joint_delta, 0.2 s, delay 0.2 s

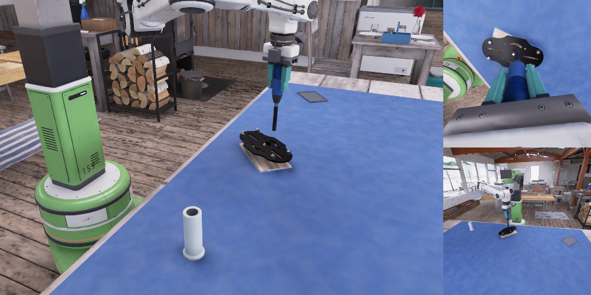R joints 41 106 -98 107 -76 78 -12, 743 96 243, 0 0 -100, 97 -25 0, 34. Torso joints 386. Base. Camera 1021 -912 557, -37 81 -46, 91 42 0

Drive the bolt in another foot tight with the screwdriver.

R448512500585494480633466 B500500500
